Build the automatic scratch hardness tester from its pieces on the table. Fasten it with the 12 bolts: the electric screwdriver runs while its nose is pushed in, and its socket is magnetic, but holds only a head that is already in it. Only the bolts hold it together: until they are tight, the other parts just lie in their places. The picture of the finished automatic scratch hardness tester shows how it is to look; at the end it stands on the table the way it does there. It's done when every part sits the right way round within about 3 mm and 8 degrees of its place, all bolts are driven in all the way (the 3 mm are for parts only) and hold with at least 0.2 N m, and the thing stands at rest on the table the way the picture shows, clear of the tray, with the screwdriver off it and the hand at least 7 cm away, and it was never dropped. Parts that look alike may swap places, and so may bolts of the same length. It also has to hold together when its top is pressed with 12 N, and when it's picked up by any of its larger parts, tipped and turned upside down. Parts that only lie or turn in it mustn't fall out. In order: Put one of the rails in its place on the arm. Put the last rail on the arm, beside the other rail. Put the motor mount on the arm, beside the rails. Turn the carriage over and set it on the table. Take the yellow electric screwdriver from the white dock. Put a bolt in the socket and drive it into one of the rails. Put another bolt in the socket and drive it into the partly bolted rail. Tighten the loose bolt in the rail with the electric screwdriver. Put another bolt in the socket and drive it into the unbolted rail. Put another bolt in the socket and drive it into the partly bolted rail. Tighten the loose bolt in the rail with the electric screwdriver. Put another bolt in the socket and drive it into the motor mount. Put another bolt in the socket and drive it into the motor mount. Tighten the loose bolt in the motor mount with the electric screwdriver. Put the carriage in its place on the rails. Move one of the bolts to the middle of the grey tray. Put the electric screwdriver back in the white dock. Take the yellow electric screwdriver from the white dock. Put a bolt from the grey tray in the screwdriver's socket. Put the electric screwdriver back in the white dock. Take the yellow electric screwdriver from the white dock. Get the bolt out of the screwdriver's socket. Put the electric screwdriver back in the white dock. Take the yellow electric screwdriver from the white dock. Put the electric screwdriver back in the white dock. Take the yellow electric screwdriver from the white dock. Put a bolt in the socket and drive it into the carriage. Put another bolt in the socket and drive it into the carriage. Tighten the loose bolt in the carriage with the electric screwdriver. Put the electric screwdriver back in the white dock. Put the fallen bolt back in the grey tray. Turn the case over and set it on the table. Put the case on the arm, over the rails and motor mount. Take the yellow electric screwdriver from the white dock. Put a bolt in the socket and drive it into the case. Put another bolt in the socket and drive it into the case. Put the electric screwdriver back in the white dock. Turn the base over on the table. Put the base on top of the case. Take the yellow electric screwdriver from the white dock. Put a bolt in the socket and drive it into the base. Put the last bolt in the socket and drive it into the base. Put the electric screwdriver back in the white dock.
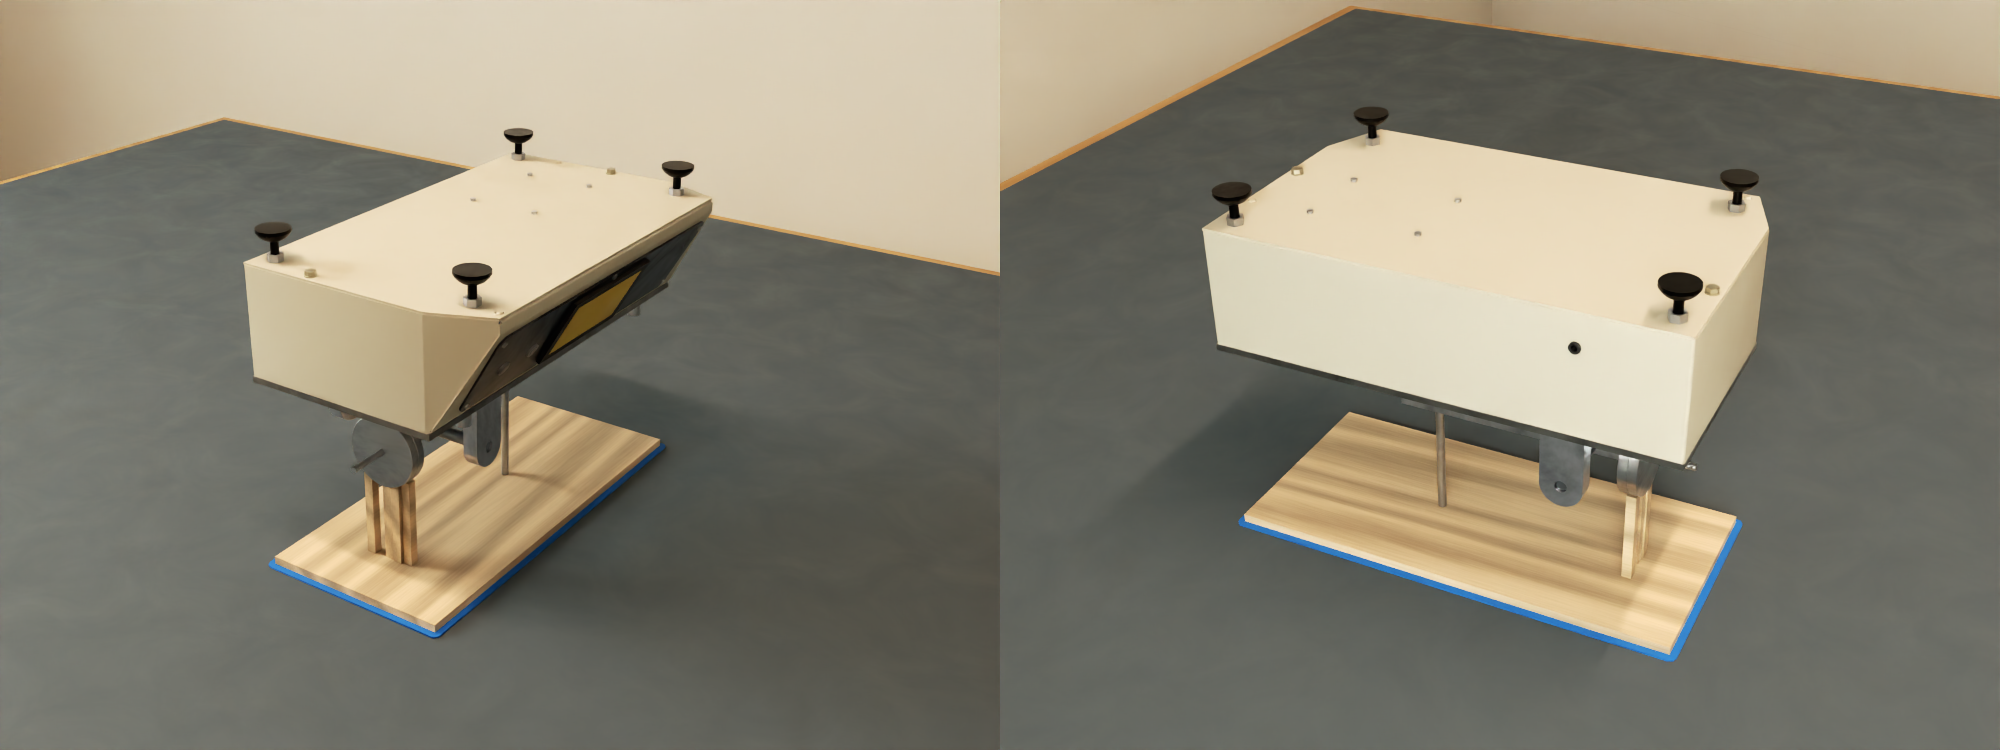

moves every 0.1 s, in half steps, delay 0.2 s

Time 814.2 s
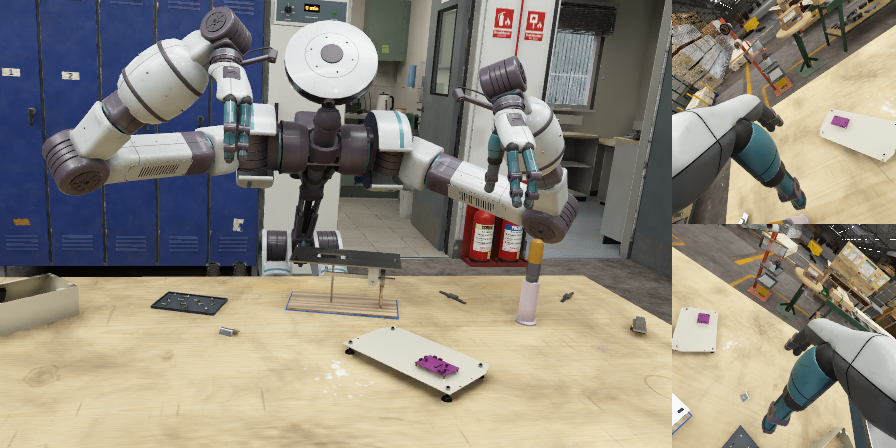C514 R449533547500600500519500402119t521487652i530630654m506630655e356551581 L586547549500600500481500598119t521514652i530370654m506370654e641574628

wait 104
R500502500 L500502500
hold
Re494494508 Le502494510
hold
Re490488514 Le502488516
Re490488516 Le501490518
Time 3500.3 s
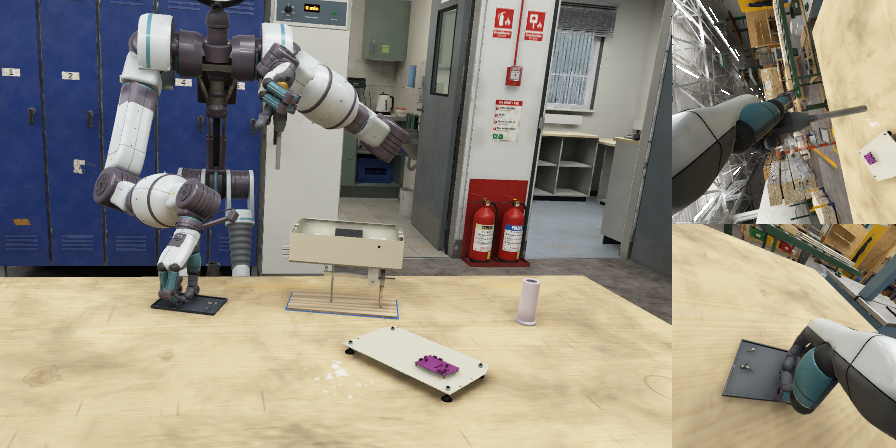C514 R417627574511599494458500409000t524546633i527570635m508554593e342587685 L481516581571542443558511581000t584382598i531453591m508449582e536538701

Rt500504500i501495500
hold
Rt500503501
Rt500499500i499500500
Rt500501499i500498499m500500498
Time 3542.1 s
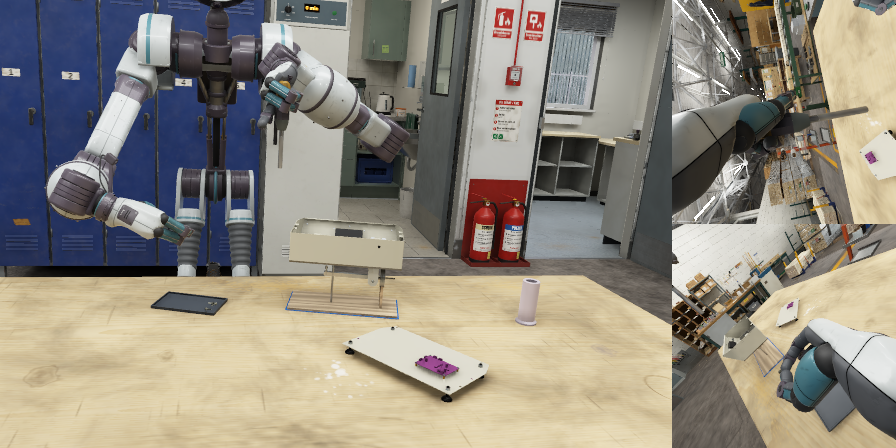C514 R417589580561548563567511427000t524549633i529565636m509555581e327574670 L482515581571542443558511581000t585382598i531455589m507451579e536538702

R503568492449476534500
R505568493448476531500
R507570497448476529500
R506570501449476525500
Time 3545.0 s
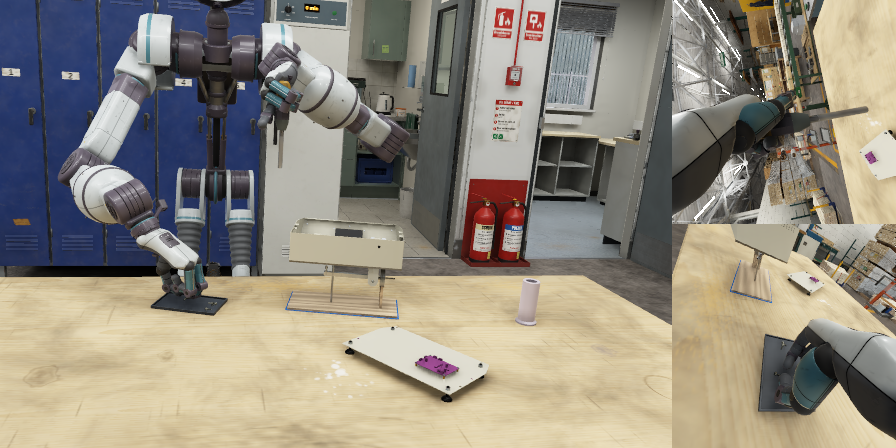C514 R416623575506599511588500453001t524543634i527574635m509554592e324573671 L482515581571542443558511581000t585382598i531455589m507451579e536538702

R490472474t500503498i500497498m500499496
R495486485
R497492493t500503499i500497499m500500496
Rt500502500i500498500m500500496
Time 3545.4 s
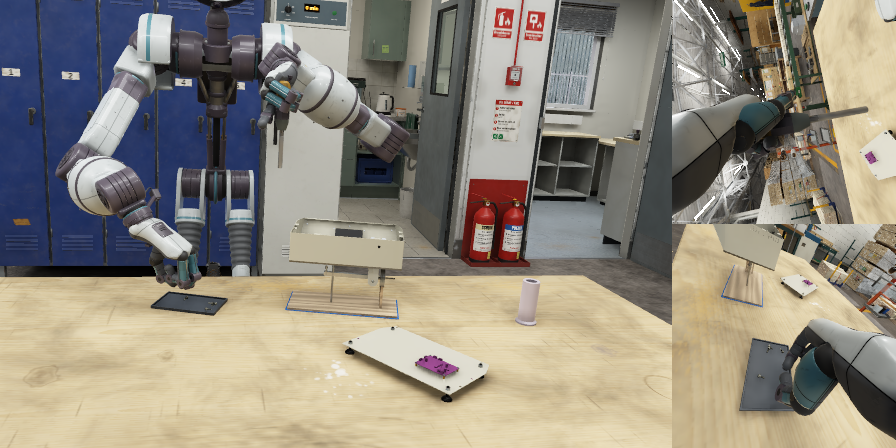C514 R414617569506599511588500453000t524545632i527570634m509554590e325569666 L482515581571542443558511581000t585382598i531455589m507451579e536538702

Rm500500496
R500500500t500502500i500498500m500500496
Rt500499502i500503502m500500507
hold
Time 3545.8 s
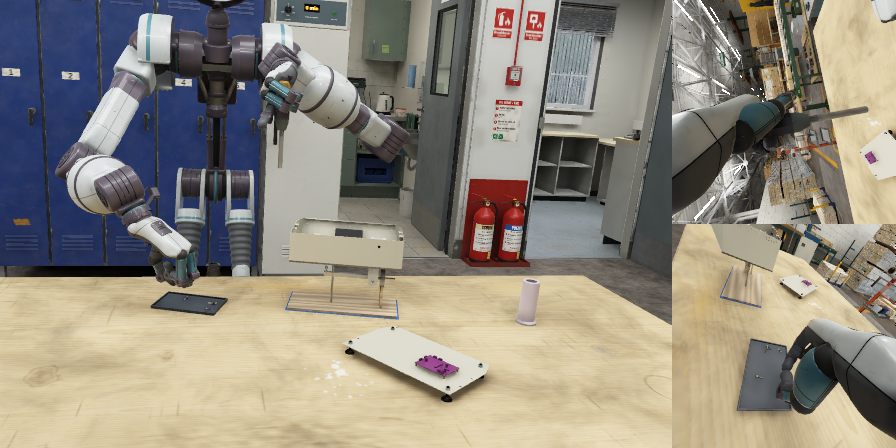C514 R414616569506599511588500453000t524547632i528568634m509554585e325569666 L482515581571542443558511581000t585382598i531455589m507451579e536538702

hold
Rt500499500
hold
hold
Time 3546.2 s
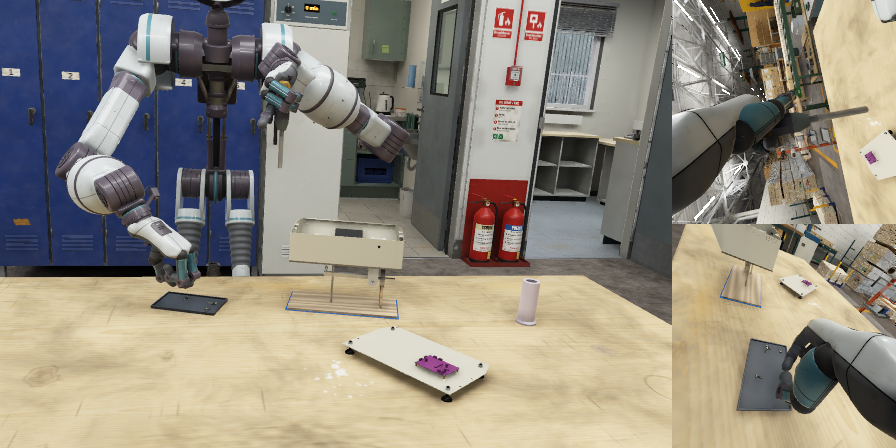C514 R414616568506599511588500453000t524546633i527571635m509554593e325569666 L482515581571542443558511581000t585382598i531455589m507451579e536538702

hold
Ri499500500
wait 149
Rt500499500i500501500
R501502504500504500500t500498500i500502500 L499506496502504502500
R503508509500512500500 L496516487502508502500
R505516519500524502500i500501500 L495532473500518500500
R507524528498536502500 L493546458500528500500
R508532534498538500500 L495556450500534502500
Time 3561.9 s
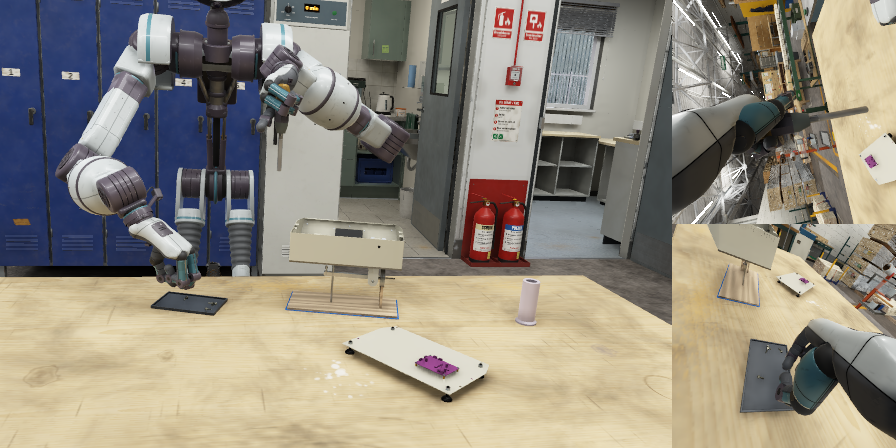C514 R414617570507599511585500447000t524544633i527572635m509554593e324570667 L481518579568542440561511578000t585382598i531455589m507451579e537538702

R509534530498536500500 L495558450500536502500e522494524
R507530519500526500500 L495550459500530502500
R502528513500514502500 L497536469500522502500
R499518504 L497520483500514502500
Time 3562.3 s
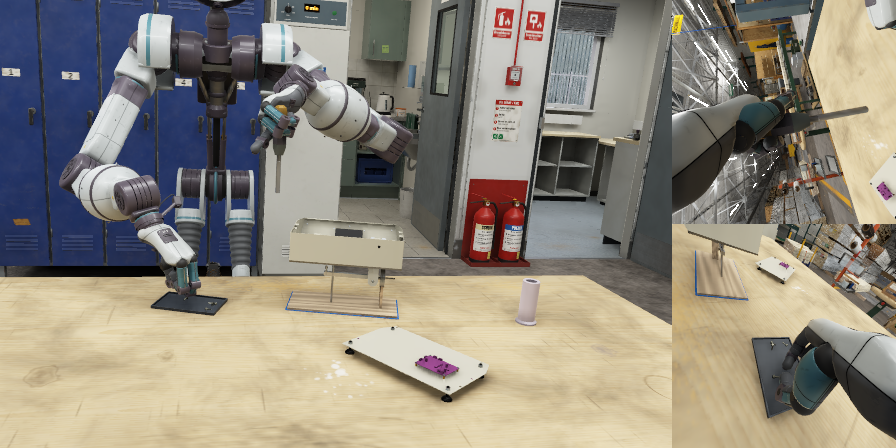C514 R416624576509599508568500427000t524544633i527572635m509554593e322578677 L479529568554542427577511563000t585382598i531455589m507451579e540539707

R499514504 L499508494
hold
hold
L500498500502502500500
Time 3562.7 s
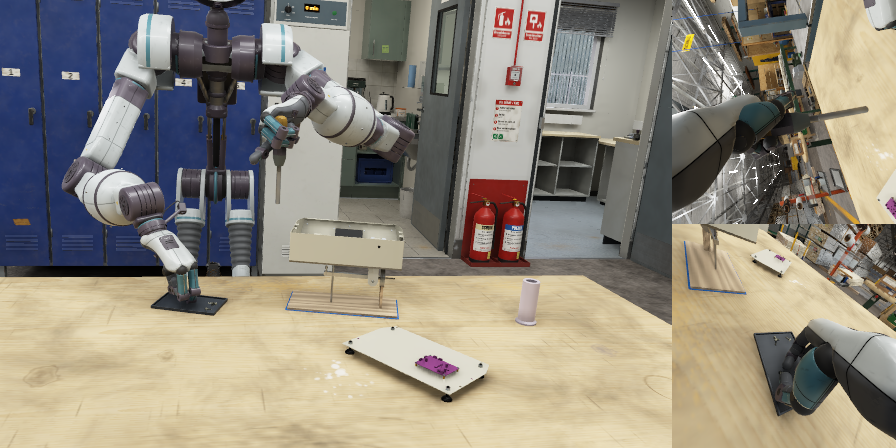C514 R416627576509599508566500425000t524544633i527572635m509554593e322580679 L478533565547542422582512556000t585382598i531455589m507451579e541539708

hold
hold
hold
hold
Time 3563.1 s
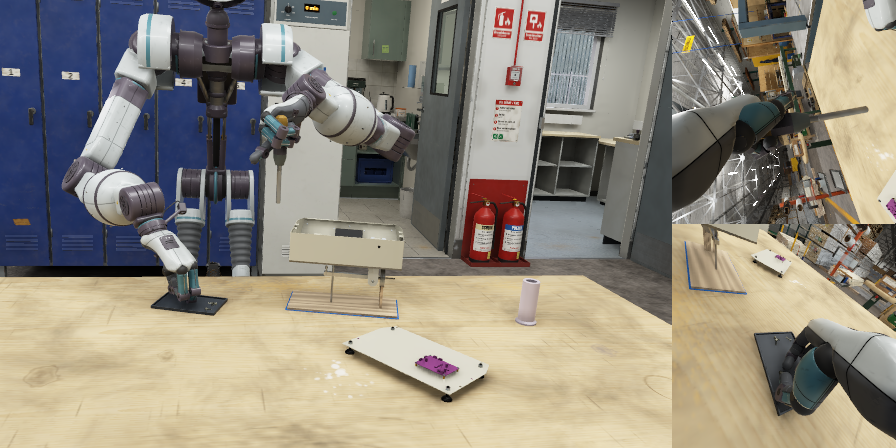C514 R416627577509599508566500425000t524544633i527572635m509554593e322580679 L479533565547542422582511556000t585382598i531455589m507451579e541538708

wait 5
R500502500
R500504500i499500500
R500506500i499500501
hold
R500506500t500500501
Rt500501501i500499501
Rt500504501i501496501
Ri501495500
R500506502t500504500
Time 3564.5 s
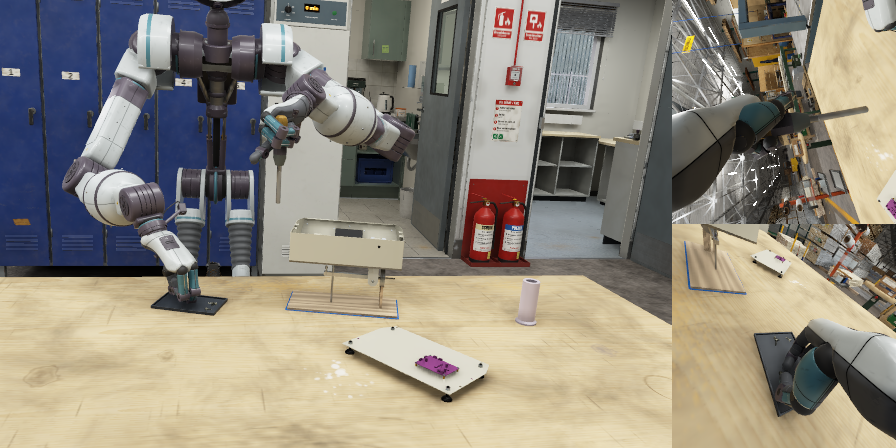C514 R416627576509599508566500425000t524544633i527571635m509554593e323580679 L478533565547542422582511556000t585382598i531455589m507451579e541538708

R500504502t500504500i500497500
hold
Rt500499500i500499500
Rt500501499i500497499m500500498
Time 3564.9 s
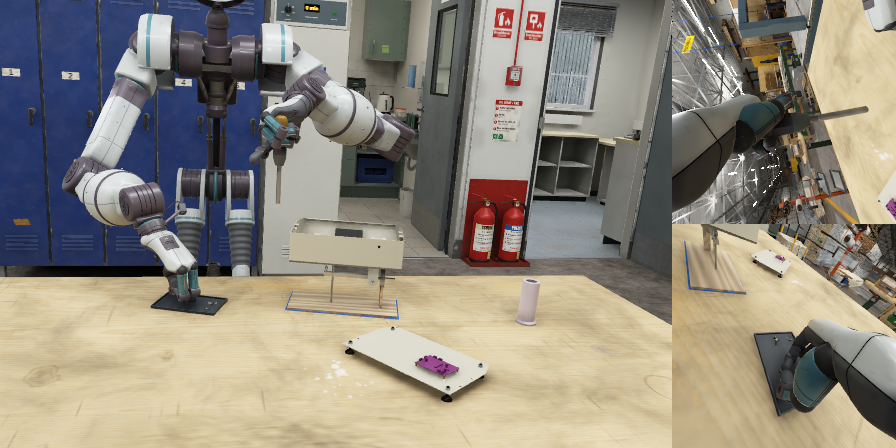C514 R416627576509599508566500425000t524549633i528567635m509554593e323581679 L478533565547542422582511556000t585382598i531455589m507451579e541538708

Rm500499496
Rt500502499
Rm500500496
Rm500500496e507504505
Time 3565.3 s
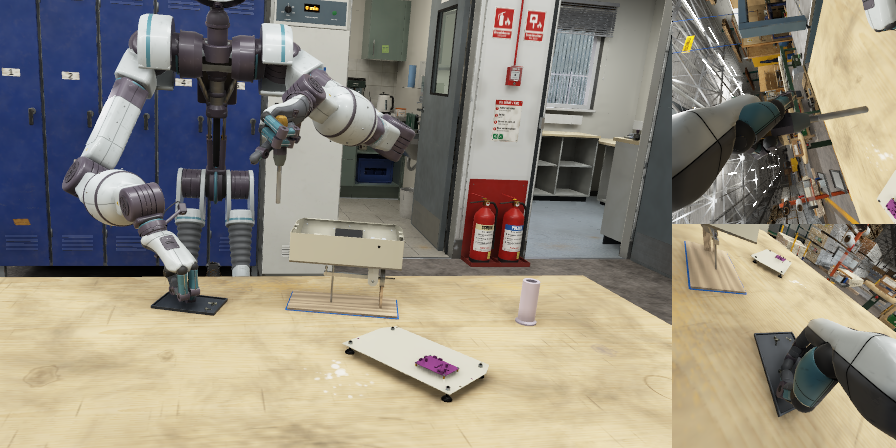C514 R416628576509599508566500425000t524549633i528565635m509554591e323581679 L479533565547542422582511556000t585382598i531455589m507451579e541538708

Rm500500496
Rm500500497
Rm500501498
Rm500501498
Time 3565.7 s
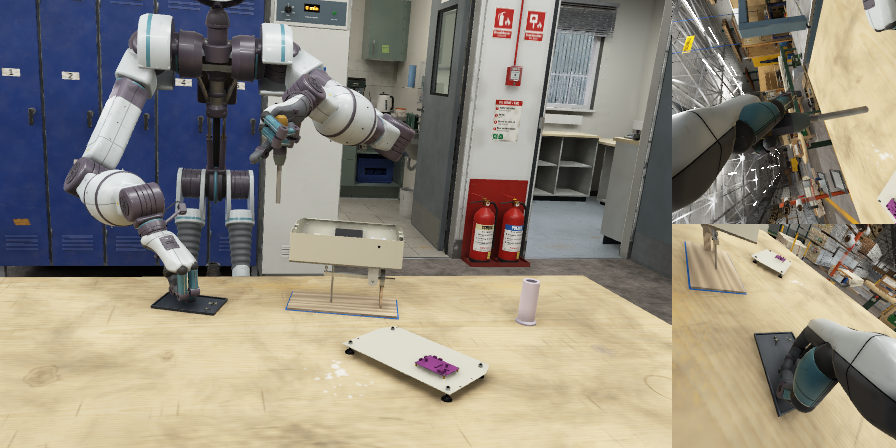C514 R416628576509599508566500425000t524549633i528565635m509553586e324581680 L479533565547542422582511556000t585382598i531455589m507451579e541538708

hold
Rm500501499
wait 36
R500502500 L496500499
R498494500 L490502498
R498484500505502497500 L482504497
R499468496510506490500t501503499i501497499 L468504494
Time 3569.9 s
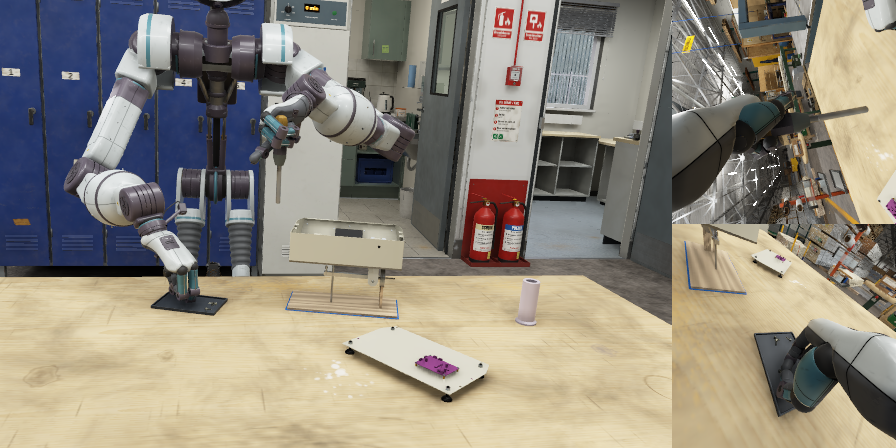C514 R416627576509599508566500425000t524549633i528565635m509555583e324581680 L478533565547542422582511556000t585382598i531455589m507451579e541538708

R499458494520510481500 L456508494
R499452492529514473500 L443512492
R498452487537518464500i500497498 L435516488
R498454487540520458500 L431518488
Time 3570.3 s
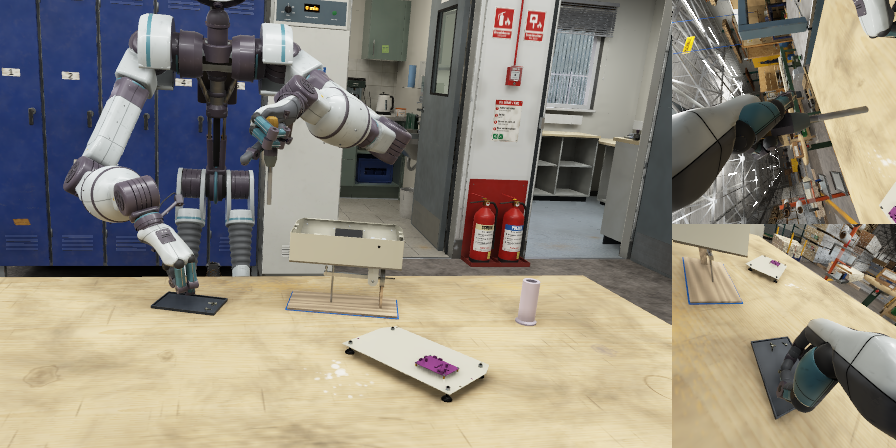C514 R417622576516598515563501422000t524549633i528565635m509555583e324580679 L472534564547542422582511555000t585382598i531455589m507451579e538540705

R496456487538520456500 L431518488
R498456487537520454500 L429516487
R498456489535520451500 L429516487500500502500
R497458491533522451500 L429518487e449520469
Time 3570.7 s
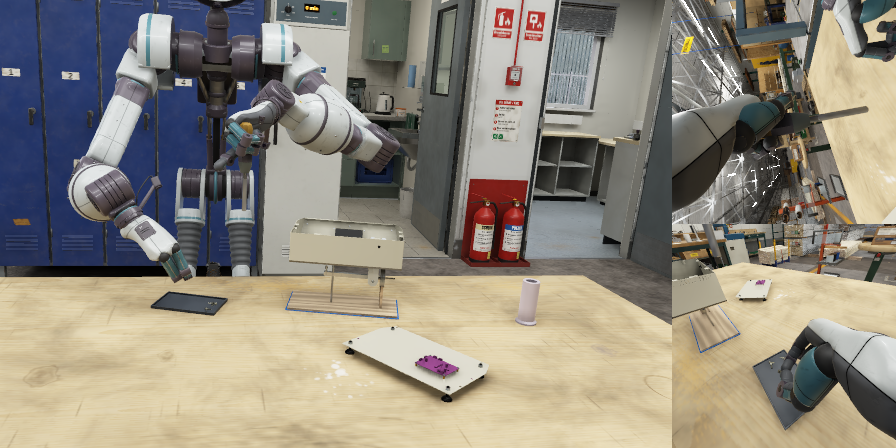C514 R418611574546582535553507415000t524549633i528565635m509555583e327580677 L458538561547542422582511556000t585382598i531455589m507451579e528546698

R499460494531522449500 L429516487
R499460492530522448500 L431512490
R501464494528520448500e517524529 L434514492500500500500
R503462494523520449500e507522530 L445512492
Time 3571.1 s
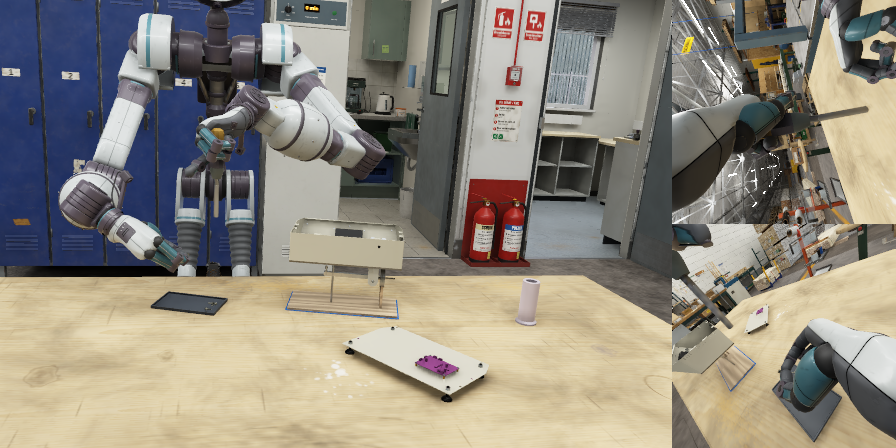C514 R418600573576550542543511410000t524549633i528565635m509555583e331583681 L443542558547542422582512556000t585382598i531455589m507451579e517551691

R503468496520518455500e503518529 L456510494
R505476497514514466500e500512520 L470504497
R504488499508508479500 L484502499500500502500
R504498501504504489500 L494502501
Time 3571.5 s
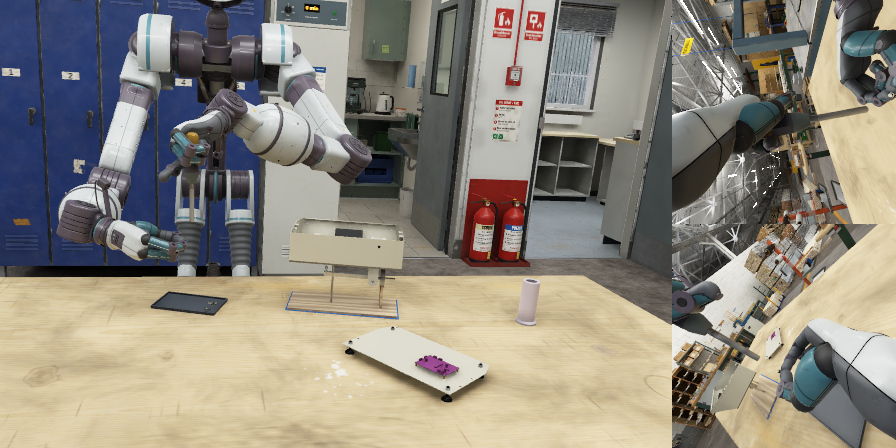C514 R419590571592512536535514407000t524549633i528565635m509555583e334587687 L431545556547542422582512556000t585382598i531455589m507451579e507554687

R502498500
hold
hold
hold
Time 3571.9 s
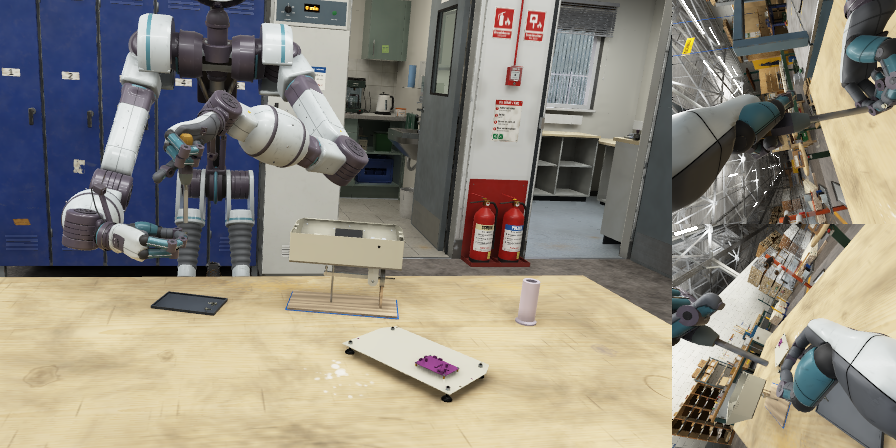C514 R420588570594501533532514407000t524549633i528565635m509555583e335589688 L429545556547542422582513556000t585382598i531455589m507451579e506555686

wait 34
Rt500503498
hold
hold
hold
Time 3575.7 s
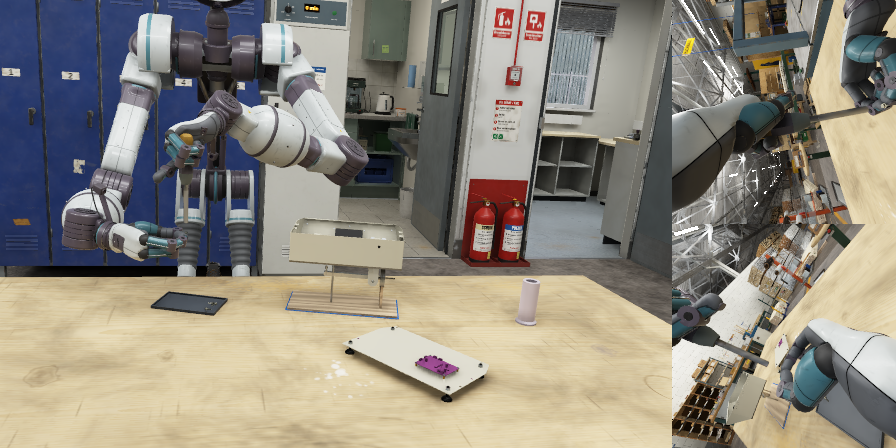C514 R420588570594501533532514406000t524549633i528565635m509555583e335589688 L429545556547542422582513556000t585382598i531455589m507451579e506555686

Rt500503499
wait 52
R500496500m500500501
R500492498m500499502
R500486498
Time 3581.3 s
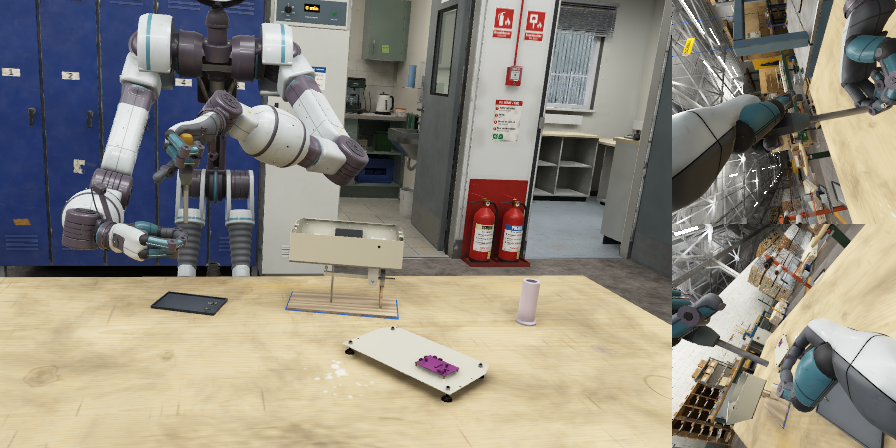C514 R420588570594501533532514406000t524549633i528565635m509555583e335589688 L429545556547542422582513556000t585382598i531455589m507451579e506555686

R500484498m500500502
R498484498
R498484498
R498488498
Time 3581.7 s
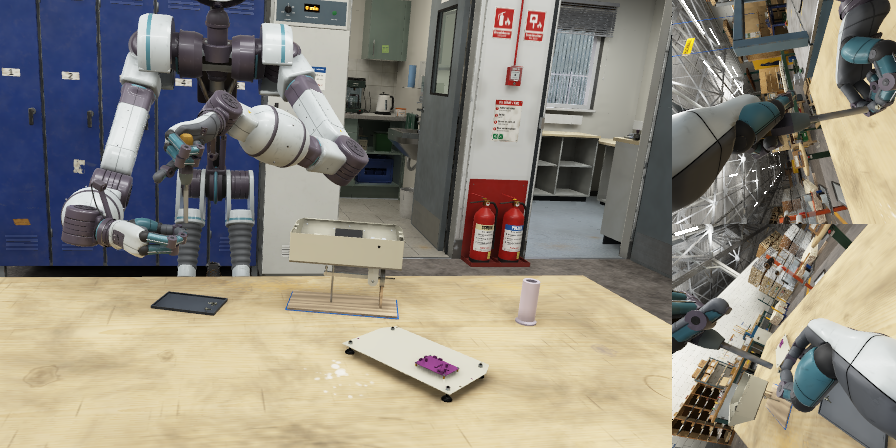C514 R420586570594501533532514406000t524549633i528565635m509554585e334588688 L429545556547542422582513556000t585382598i531455589m507451579e506555686

R500492500
R500494502
hold
R498498500
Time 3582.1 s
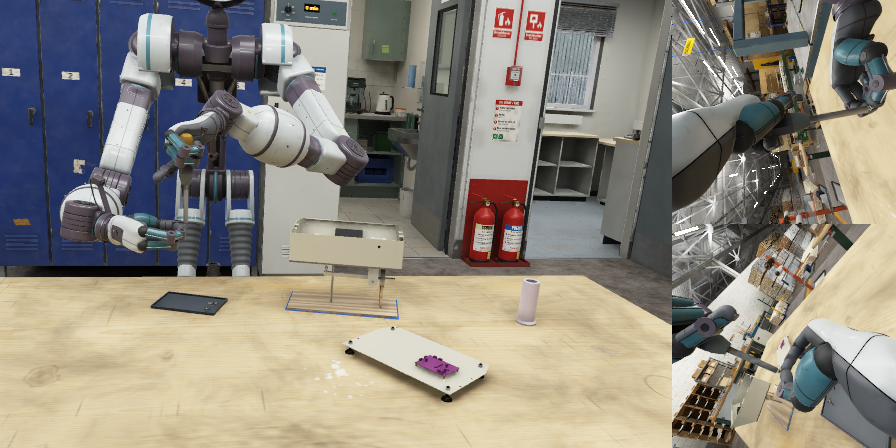C514 R420583570594501533532514406000t524549633i528565635m509555586e334588687 L429545556547542422582513556000t585382598i531455589m507451579e506555686

hold
R498498500
R500498502
R499498504
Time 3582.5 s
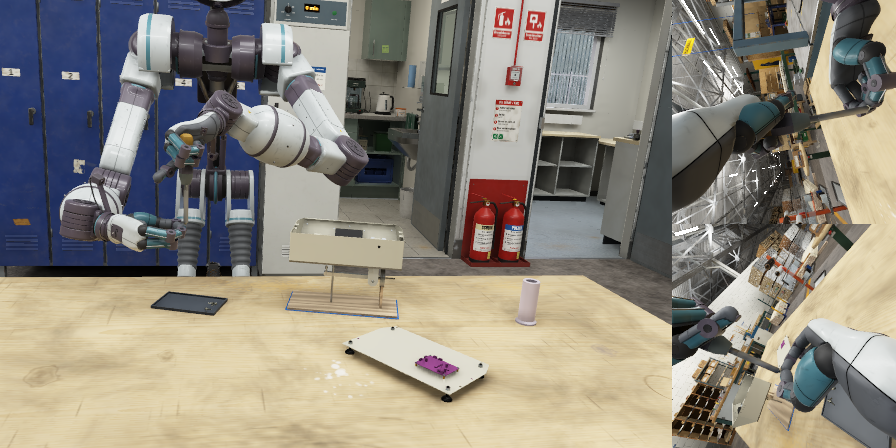C514 R420583570594501533532514406000t524549633i528565635m509555586e334588687 L429545556547542422582513556000t585382598i531455589m507451579e506555686

R501498504
hold
R504498501
R505498497
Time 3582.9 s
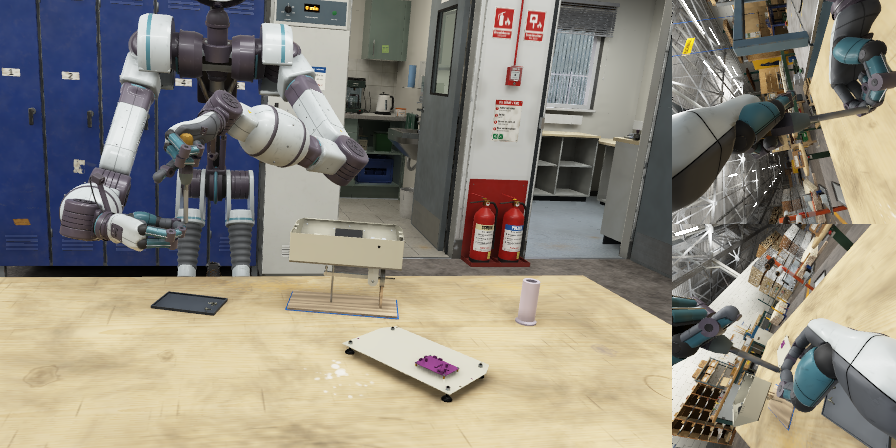C514 R420582570594501533532514406000t524550633i528565635m509555586e333588688 L429545556547542422582513556000t585382598i531455589m507451579e506555686

hold
R501498496
R499500496
hold
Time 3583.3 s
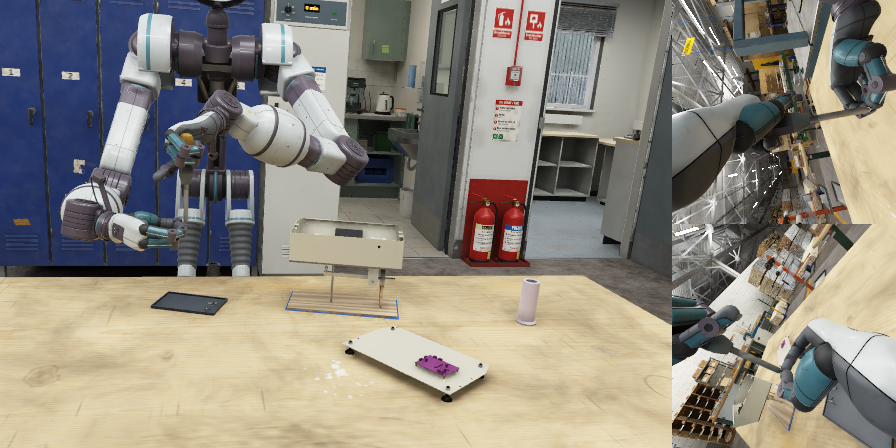C514 R420582570594501533532514407000t524550633i528565635m509555586e334588687 L429545556547542422582513556000t585382598i531455589m507451579e506555686

R496498499
R495498503
R497498504
hold
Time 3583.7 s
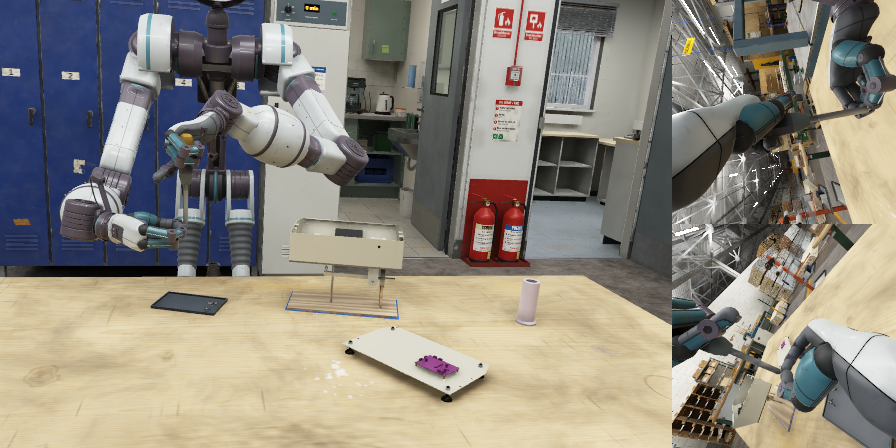C514 R420582569594501533532514407000t524550633i528565635m509555586e334587687 L429545556547542422582513556000t585382598i531455589m507451579e506555686

hold
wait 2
R500498502
hold
hold
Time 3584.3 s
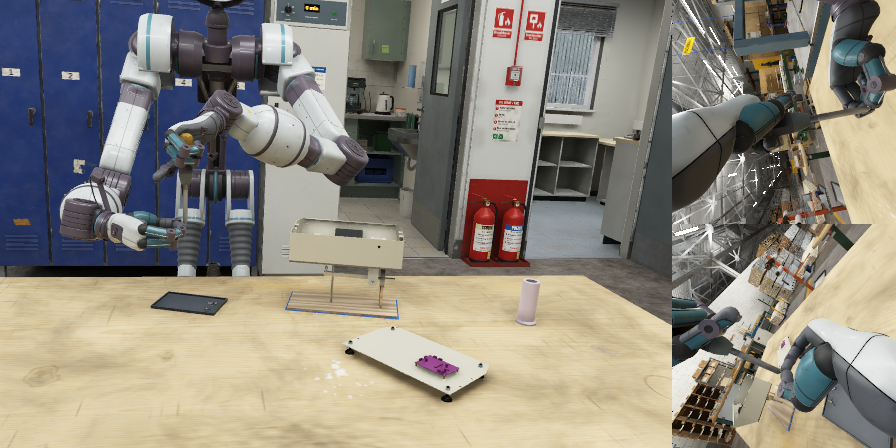C514 R420582570594501533532514406000t523550633i528565635m509555586e334588687 L429545556546542422582513556000t585382598i531455589m507451579e506555686

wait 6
R500498500
R500494500
R500492500
Rt502503498
R500494502
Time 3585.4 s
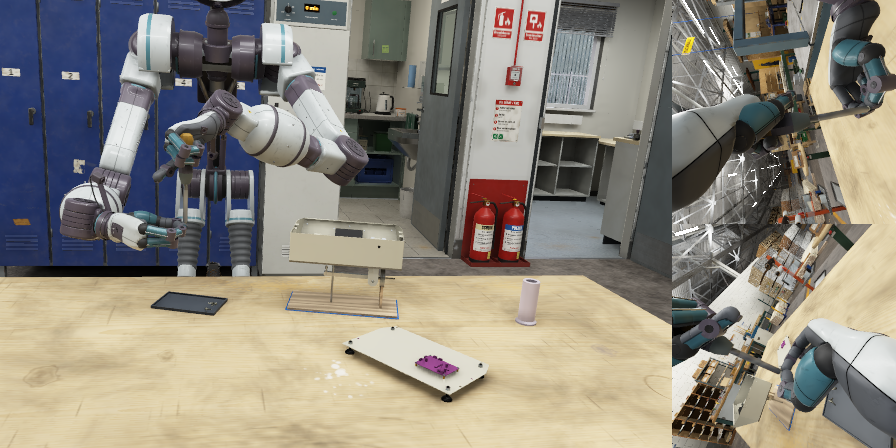C514 R420582570594501533532514407000t523550633i528565635m509555586e333588687 L429545556546542422582513556000t585382598i531455589m507451579e506555686

R500494502
R498492500
Rt503503499
R500494500 L500502500
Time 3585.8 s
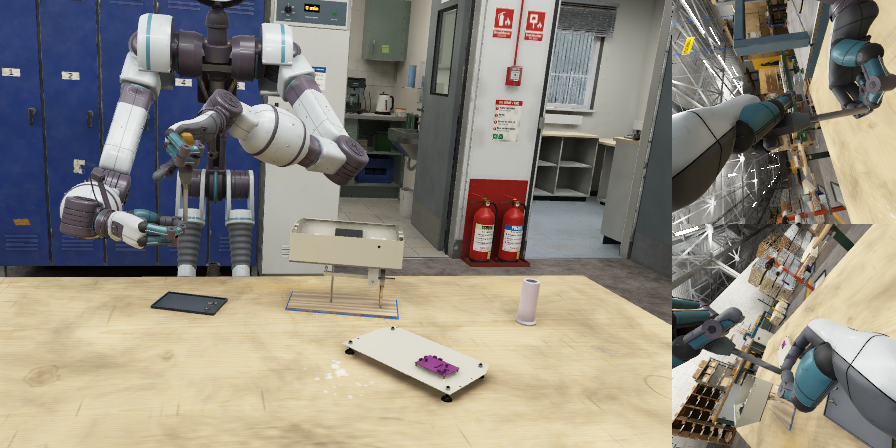C514 R420581570594501533532514406000t523550633i528565635m509555586e333588687 L429545556546543422582513556000t585382598i531455588m507451579e506555686

R500494502
hold
R500494500
R500494500
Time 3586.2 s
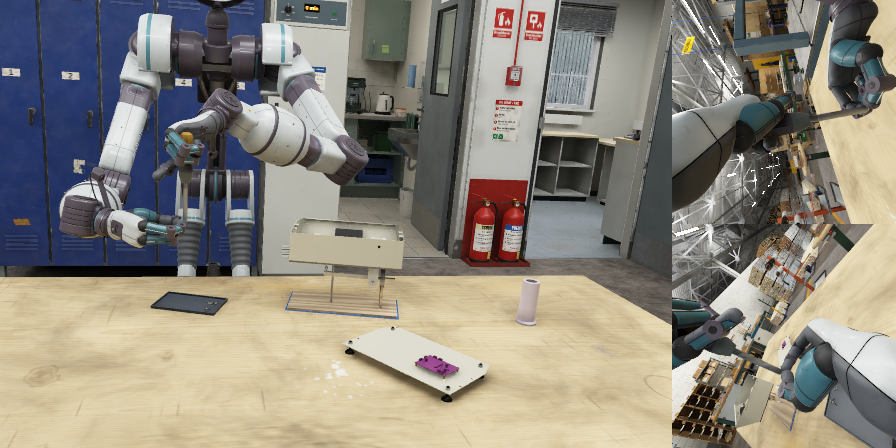C514 R420580570594501533532514407000t522550633i528565635m509555586e333588687 L429545556546543422582513556000t585382598i531455588m507451579e506554686

R500494500
R500494500
hold
Rt504504498i501495498
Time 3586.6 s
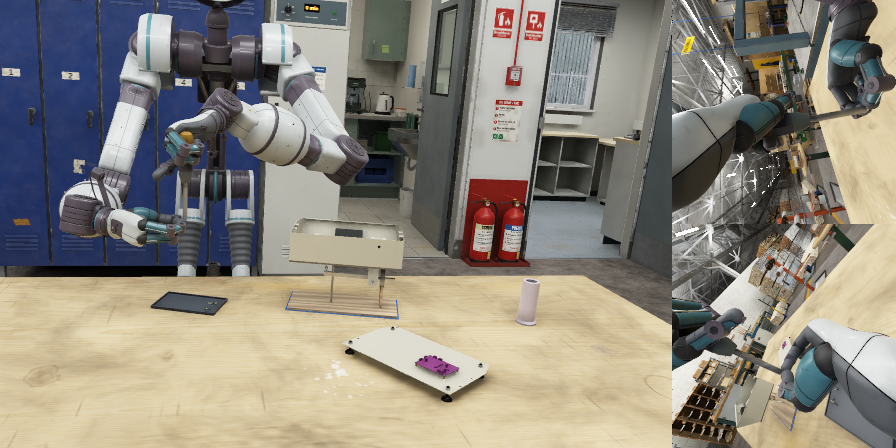C514 R420580570594501533532514406000t523550633i528566636m509555586e333588687 L429545556546543422582513556000t585382598i531455588m507451579e506554686

R500494500m500500499
Rt504505497i501494497m500500498
R500494500t504506497
Rm500500497
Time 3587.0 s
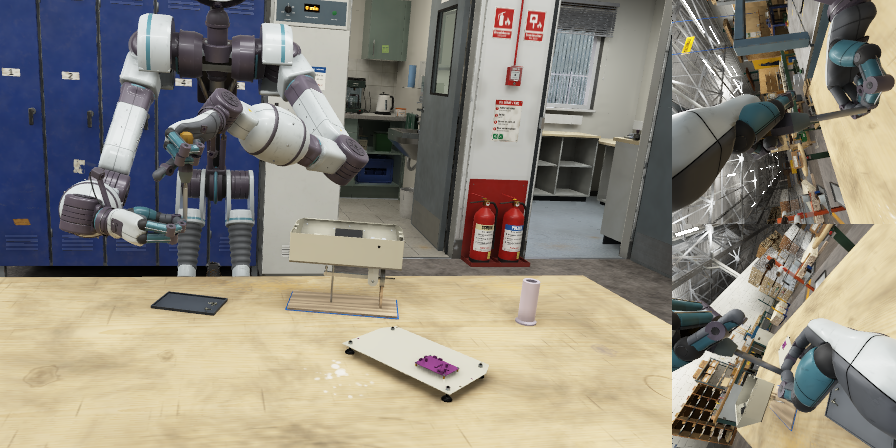C514 R420579570594501533532514407000t523550633i528565636m509555585e333588687 L429545556546543422582513556000t585382598i531455588m507451579e506554686

hold
Lm500497495
Rt504505498e518504503
hold
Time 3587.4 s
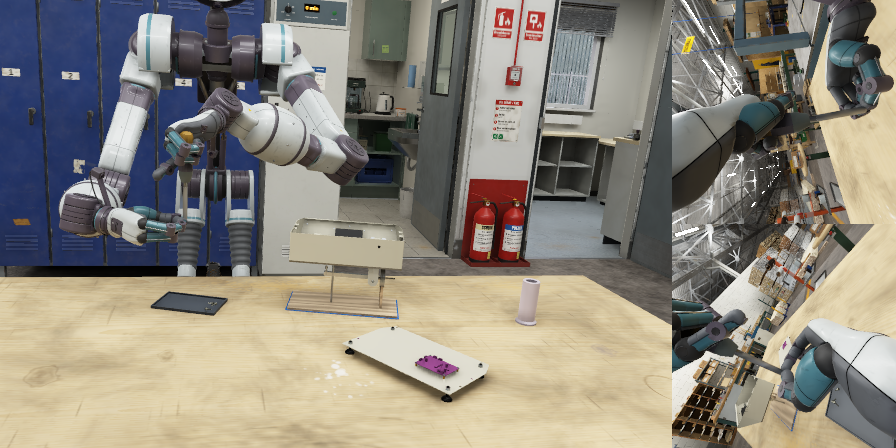C514 R420579570594501533532514406000t523550633i528565636m509555582e333588687 L429544556546543422582513556000t585382598i531455588m507451579e506554686

Rt504503498i501496497
Ri501496498m500500501
Rm500500503
R500498500t504503499
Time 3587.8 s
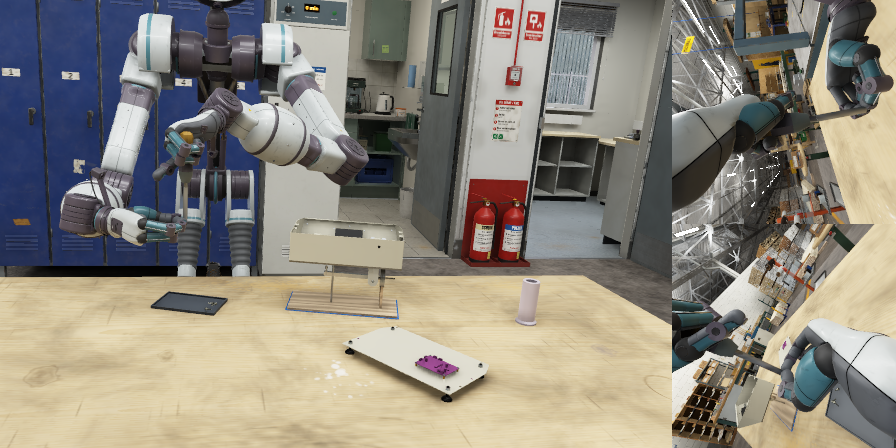C514 R420579570594501533532514406000t523550633i528565636m509555582e335588688 L429544556546543422582513556000t585382598i531455588m507451579e506554686

R500502500e489496496
R502508498m499500500
R500516498m500500498e483496495
R500524500t503503499i500497498
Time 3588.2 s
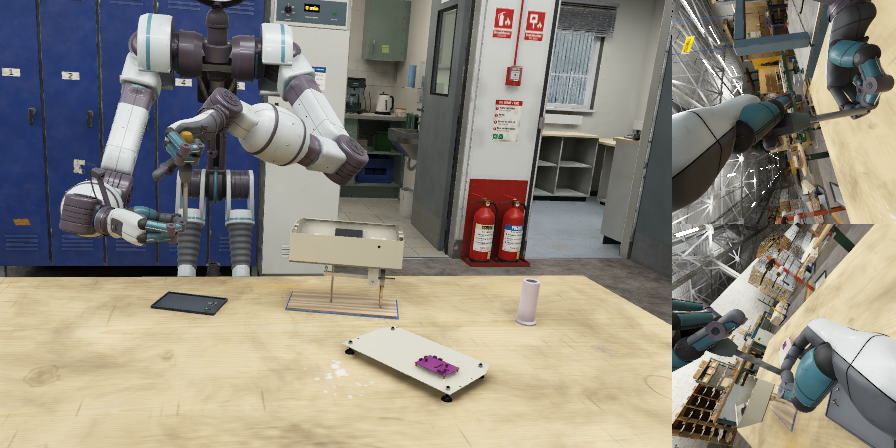C514 R420579570594501533532514406000t523549633i528565636m509555585e334588688 L429544556546543422582513556000t585382598i531455588m507451579e506554686

R498532500i500498498
R500534500t500502499 Li500500495
R502526500t499502499m500500501
R502516502m500500503
